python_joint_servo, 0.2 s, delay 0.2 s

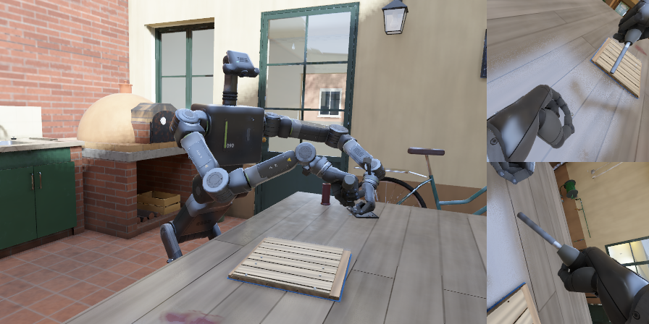R joints 55 5 -44 82 23 -65 -18, 633 31 906, 49 -15 -86, 52 84 16, 0, tips 35 63 103, 20 37 70, 6 35 70, -9 31 65, -21 29 64. L joints 79 62 -99 81 134 -50 7, 472 257 825, -45 -67 -59, -88 23 42, 0, tips 18 -39 106, 19 -51 108, 7 -45 63, -10 -43 56, -22 -42 51. Torso joints 261. Base. Camera 1284 -923 1198, -77 62 -14, 62 78 3
right.servo_j([0.968, 0.084, -0.760, 1.429, 0.403, -1.126, -0.317])
right.gripper.move(0.000)
right.move_thumb(0.035, 0.063, 0.103)
right.move_index(0.020, 0.037, 0.070)
right.move_middle(0.006, 0.035, 0.070)
right.move_ring(-0.009, 0.031, 0.065)
right.move_little(-0.021, 0.029, 0.064)
left.servo_j([1.381, 1.074, -1.724, 1.418, 2.337, -0.872, 0.128])
left.gripper.move(0.000)
left.move_thumb(0.018, -0.039, 0.106)
left.move_index(0.019, -0.051, 0.108)
left.move_middle(0.007, -0.045, 0.063)
left.move_ring(-0.010, -0.043, 0.056)
left.move_little(-0.022, -0.042, 0.051)
torso.move(0.261)
base.move(0.000, 0.000, 0.000)

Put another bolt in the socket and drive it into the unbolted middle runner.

right.servo_j([0.968, 0.082, -0.761, 1.431, 0.402, -1.131, -0.314])
right.move_thumb(0.035, 0.065, 0.101)
right.move_index(0.022, 0.046, 0.054)
right.move_middle(0.006, 0.043, 0.057)
right.move_ring(-0.011, 0.044, 0.053)
right.move_little(-0.022, 0.041, 0.048)
left.servo_j([1.486, 0.968, -1.845, 1.530, 2.275, -0.710, 0.801])
left.move_thumb(0.019, -0.052, 0.099)
left.move_index(0.022, -0.039, 0.099)
left.move_little(-0.021, -0.041, 0.051)
